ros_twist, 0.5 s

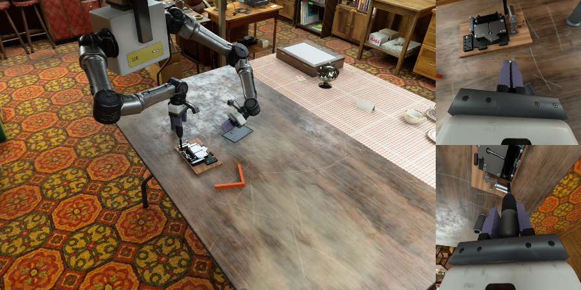R 383 -73 200, 0 0 -100, 28 -96 0, 32. L 463 141 85, -35 -82 -46, -84 49 -24, 2. Base. Camera 1413 -909 1083, -54 57 -62, 74 68 -2

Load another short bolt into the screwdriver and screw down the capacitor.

right_twist: {linear: {x: 0.001, y: 0.002, z: 0.137}, angular: {x: 0.00, y: 0.01, z: 0.00}}
right_gripper: {position: 0.000}
left_twist: {linear: {x: 0.000, y: 0.000, z: 0.000}, angular: {x: 0.00, y: 0.00, z: 0.00}}
left_gripper: {position: 0.000}
cmd_vel: {linear: {x: 0.000, y: 0.000}, angular: {z: 0.000}}
